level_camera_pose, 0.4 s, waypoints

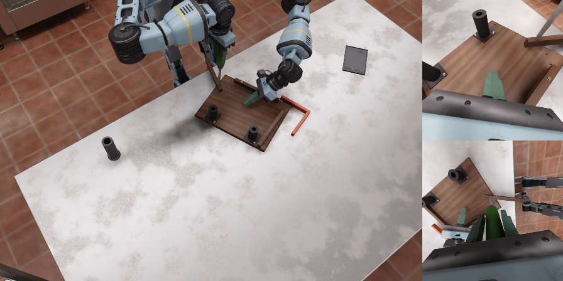R 37 993 909, 0 100 1, -63 -1 78, 36. L 151 1169 816, -71 67 -22, -5 27 96, 0. Base. Camera 1961, 1 88 48, 100 -1 0
R509748477500600501437499578036 L538792454429567478495527596000 B500500500

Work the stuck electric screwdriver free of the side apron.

R509749477500600501437499578036 L538797454430569479495525597000
